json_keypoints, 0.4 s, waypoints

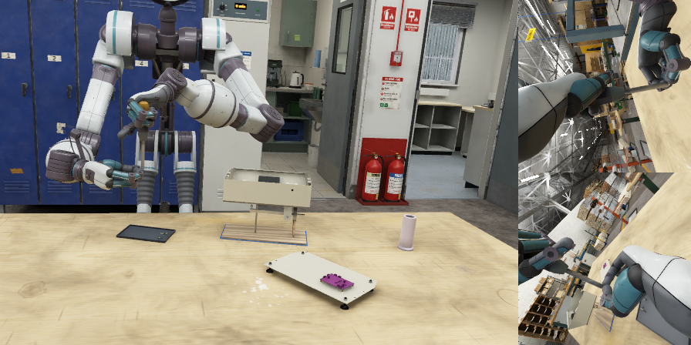R 799 -51 192, -16 99 -1, 98 16 -14, 0, tips 23 50 133, 28 65 135, 9 55 86. L 860 -23 333, 84 32 -43, -41 90 -13, 0, tips 85 -118 98, 31 -45 88, 7 -49 79. Base. Camera 2123 27 532, -95 19 -24, 18 98 6
{"right": {"points": [818.5, -169.7, 192.9, 789.6, -52.7, 193.0, 809.2, -49.6, 190.2], "thumb": [22.5, 49.8, 132.9], "index": [27.7, 65.3, 135.4], "middle": [9.0, 54.8, 85.5]}, "left": {"points": [759.1, -61.3, 384.5, 856.4, -14.0, 331.6, 864.5, -32.1, 334.2], "thumb": [84.7, -117.9, 97.9], "index": [31.0, -44.8, 88.4], "middle": [7.1, -48.8, 78.9]}, "base": [0.0, 0.0, 0.000]}

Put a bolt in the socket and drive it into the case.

{"right": {"points": [818.6, -169.6, 196.6, 789.7, -52.7, 196.6, 809.3, -49.6, 193.7], "thumb": [26.1, 53.2, 131.4], "index": [28.4, 61.4, 133.6], "middle": [9.0, 54.5, 85.2]}, "left": {"points": [758.7, -61.0, 381.2, 856.4, -13.4, 329.5, 864.5, -31.5, 332.0], "thumb": [83.1, -117.4, 99.1], "index": [31.0, -45.6, 84.5], "middle": [7.4, -51.5, 74.6]}}
